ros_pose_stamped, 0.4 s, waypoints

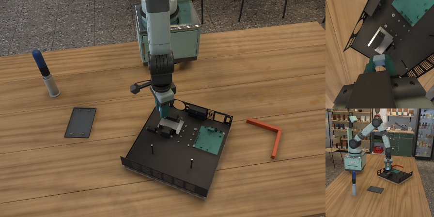R 408 -85 116, 0 -1 -100, 96 26 0, 30. Camera 1050 -163 892, -64 8 -76, 15 99 -2
pose: {position: {x: 0.4080, y: -0.0850, z: 0.1159}, orientation: {x: 0.607, y: 0.795, z: -0.004, w: 0.001}}
gripper: {position: 0.0300}

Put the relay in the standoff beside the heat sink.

pose: {position: {x: 0.4341, y: -0.0083, z: 0.0941}, orientation: {x: 0.364, y: 0.931, z: -0.001, w: 0.000}}
gripper: {position: 0.0236}
